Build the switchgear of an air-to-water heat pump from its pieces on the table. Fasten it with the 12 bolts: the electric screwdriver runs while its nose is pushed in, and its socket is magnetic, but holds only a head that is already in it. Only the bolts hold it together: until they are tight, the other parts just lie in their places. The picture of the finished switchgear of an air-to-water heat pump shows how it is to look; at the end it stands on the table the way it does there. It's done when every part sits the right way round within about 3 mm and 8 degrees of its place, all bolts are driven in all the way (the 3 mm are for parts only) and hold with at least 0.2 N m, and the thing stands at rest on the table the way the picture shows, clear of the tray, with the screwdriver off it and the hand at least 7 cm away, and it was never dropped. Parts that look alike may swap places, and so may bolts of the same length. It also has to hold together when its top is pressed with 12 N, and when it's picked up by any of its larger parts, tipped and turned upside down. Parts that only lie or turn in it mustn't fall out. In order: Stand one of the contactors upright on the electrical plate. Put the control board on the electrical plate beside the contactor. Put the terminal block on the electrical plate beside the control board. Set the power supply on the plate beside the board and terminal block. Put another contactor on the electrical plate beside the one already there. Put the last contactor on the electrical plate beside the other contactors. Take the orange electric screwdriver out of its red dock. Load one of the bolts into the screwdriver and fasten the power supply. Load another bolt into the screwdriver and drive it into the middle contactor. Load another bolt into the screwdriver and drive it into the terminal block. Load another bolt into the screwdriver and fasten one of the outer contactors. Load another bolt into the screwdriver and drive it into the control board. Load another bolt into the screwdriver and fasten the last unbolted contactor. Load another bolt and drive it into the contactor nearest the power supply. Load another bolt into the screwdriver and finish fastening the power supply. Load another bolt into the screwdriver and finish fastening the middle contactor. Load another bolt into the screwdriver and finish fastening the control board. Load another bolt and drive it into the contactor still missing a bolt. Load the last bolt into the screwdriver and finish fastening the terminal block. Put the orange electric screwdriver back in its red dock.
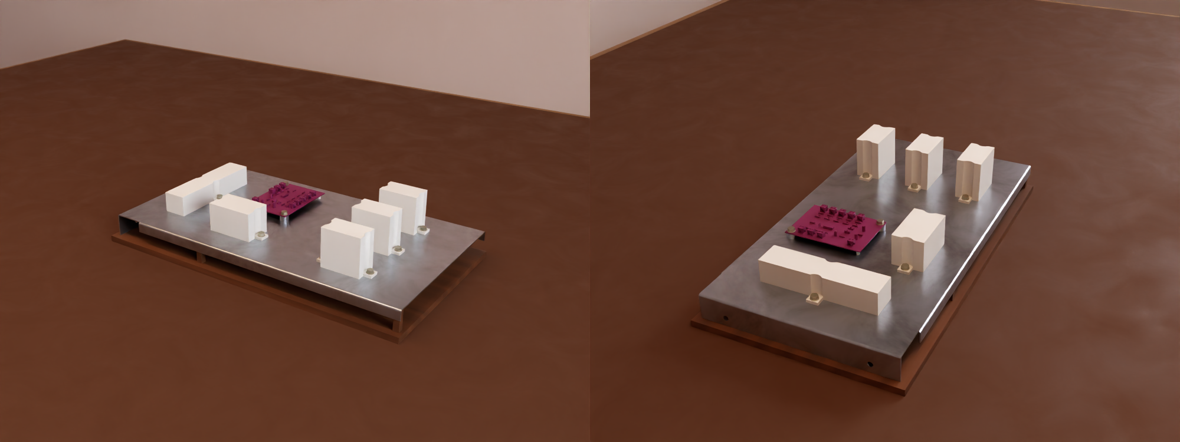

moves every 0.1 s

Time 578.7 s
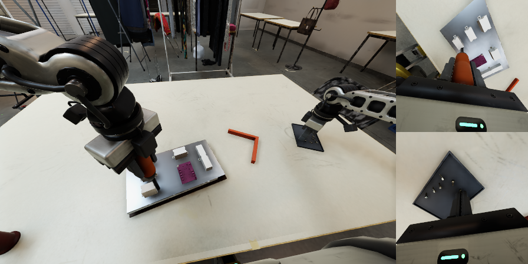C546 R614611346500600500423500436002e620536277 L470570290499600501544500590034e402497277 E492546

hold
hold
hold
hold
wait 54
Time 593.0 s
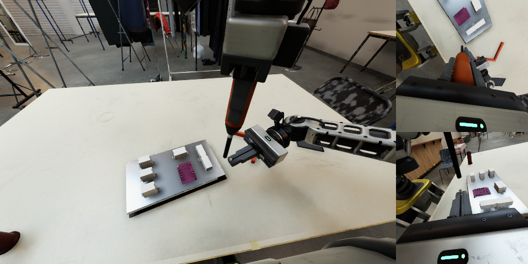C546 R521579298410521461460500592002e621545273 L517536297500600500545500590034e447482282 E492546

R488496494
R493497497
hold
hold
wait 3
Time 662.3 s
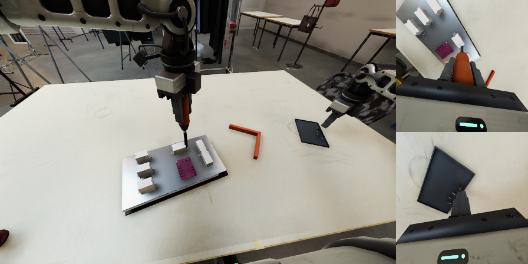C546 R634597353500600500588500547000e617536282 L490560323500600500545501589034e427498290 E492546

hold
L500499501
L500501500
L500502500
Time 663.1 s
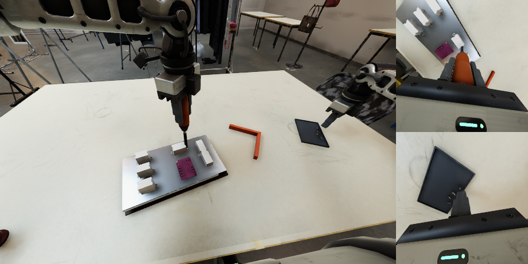C546 R634597353500600500588500547000e617536282 L490561324500600500545500590034e427498290 E492546

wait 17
R500501499
R500504499
R500506498
R501508497
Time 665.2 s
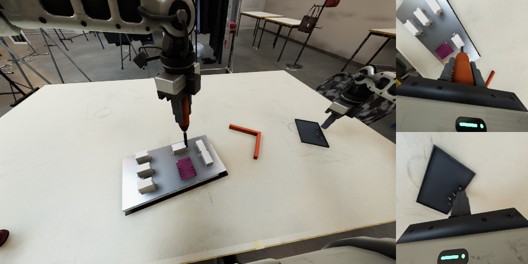C546 R634599352500600500588500547000e617537282 L490561324500600500545500589034e427499290 E492546

R501509497
R500508498
R499506500
R500503501
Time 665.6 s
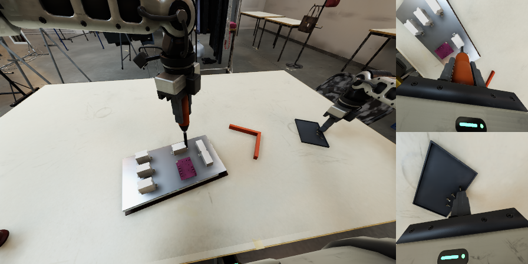C546 R634602351500600500588500547000e617538281 L490561324500600500545500589034e427499290 E492546

R499502502
R498501503
R497501505
R496501507
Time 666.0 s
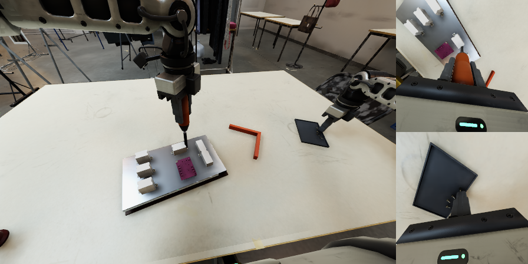C546 R634602353500600500589500547000e616538283 L490561324500600500545500589034e427499291 E492546

R495501508
R495501509
R496501508
R496501507
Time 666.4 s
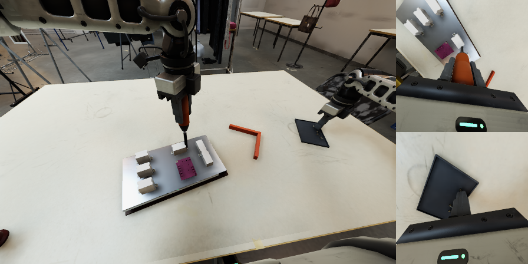C546 R632602356500600500588500547000e614539286 L490561324500600500545500589034e427499290 E492546

R496501507
R497501506
R498500504
R499499502
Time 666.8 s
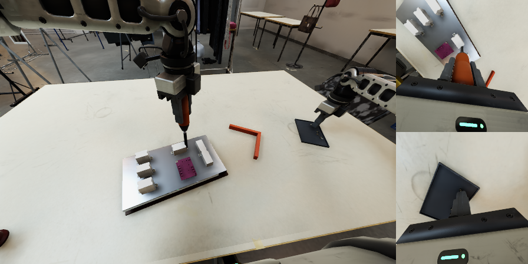C546 R630602358500600500588500547000e612539289 L490561324500600500545500589034e427499290 E492546

R501496499
R501493498
R501490498
R501489498
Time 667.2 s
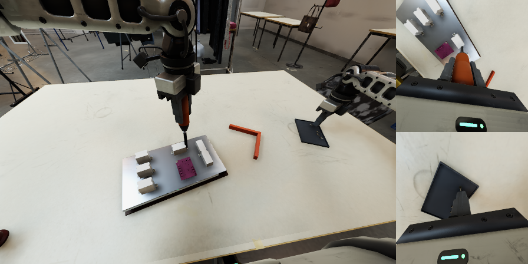C546 R631600358500600500588500547000e613538288 L490561324500600500545500589034e427499290 E492546

R501491499
R500495500
R500497500
hold
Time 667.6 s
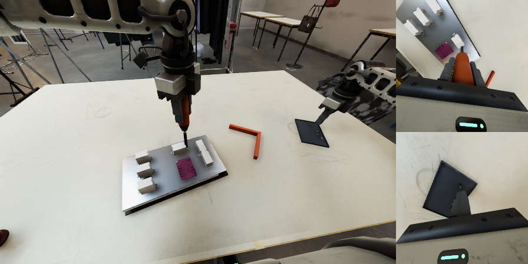C546 R631597358500600500588500547000e613537287 L490561324500600500545500589034e427499290 E492546

hold
hold
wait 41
R499500500500502500514
R498502501500511500510
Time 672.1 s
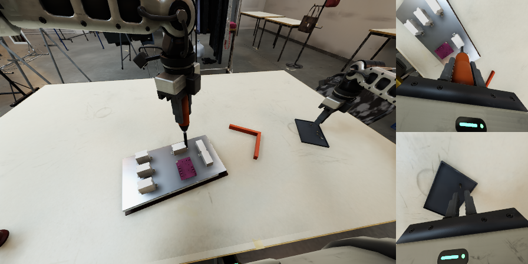C546 R631597358500600500590500544014e613537287 L490561324500600500545500589034e427499290 E492546

R497503501500519500500
R497502501500515500500
hold
hold
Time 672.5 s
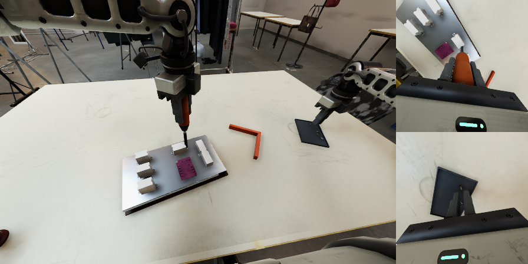C546 R630598358500600500596500528010e613537288 L490561324500600500545500589034e427499290 E492546

hold
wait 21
R500501500 L500501500
R500503500500499500500 L500504500
R500506500500498500500 L500506500
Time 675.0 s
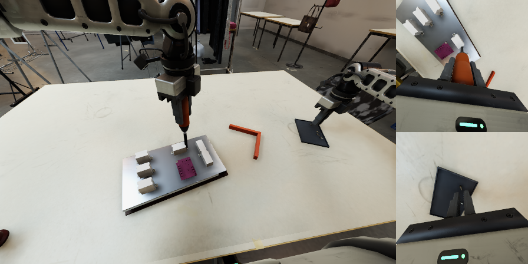C546 R630598358500600500596500529010e613538288 L490561324500600500545500589034e427499291 E492546

R500508501500497500500 L500507500
R500509501500497500500 L500507500
R500508500
R501506500500499500500 L500505500
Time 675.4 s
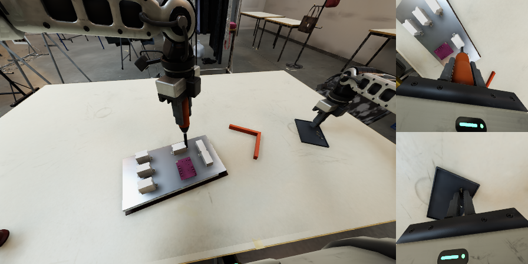C546 R630602358500600500595500532010e612539288 L490562324500600500545500590034e427499291 E492546

R500506500
R500505500
R500503500 L500506500
hold
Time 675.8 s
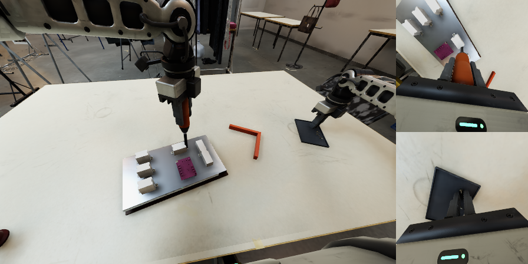C546 R630603358500600501595500532010e612540289 L490562324500600500545500590034e427499291 E492546

hold
L500506500
R501502501500500500490
hold
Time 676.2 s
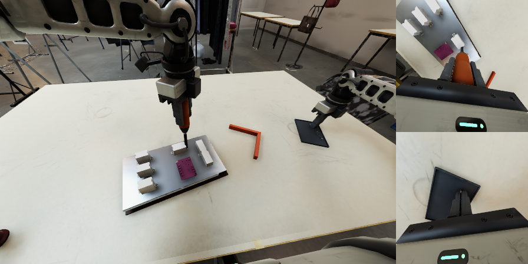C546 R630603359500600501595500532001e612540289 L490563324500600500545500590034e427500291 E492546

R500502500 L500506500
hold
L499506500
hold
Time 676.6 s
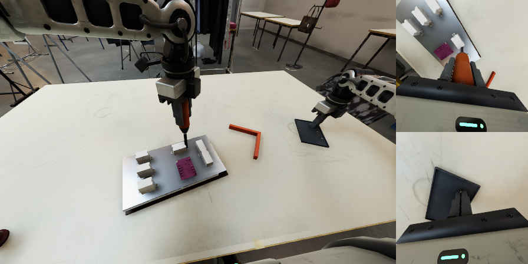C546 R630603358500600501595500532002e612540289 L490563324500600500544500590034e426500291 E492546

L500506500
hold
hold
hold
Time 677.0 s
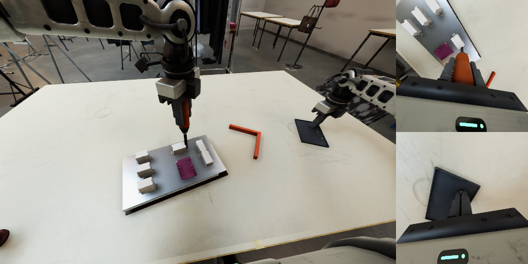C546 R630603358500600501595500532002e612540289 L490563324500600500544500590034e426500291 E492546

hold
hold
hold
hold
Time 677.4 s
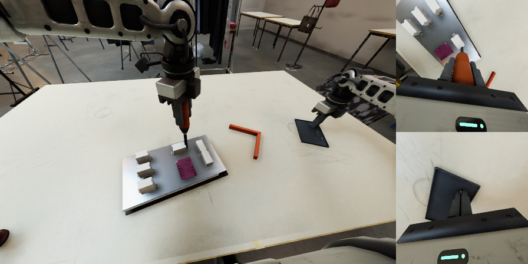C546 R630603358500600501595500532002e612540289 L490563324500600500545500590034e426500291 E492546

hold
hold
hold
hold
